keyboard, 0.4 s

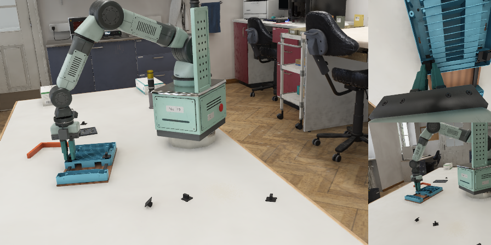R -451 537 1389, 0 100 0, 100 0 6, 15. Camera 1347, -2 30 95, 100 6 0

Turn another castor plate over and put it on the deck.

> d2 r10 s3
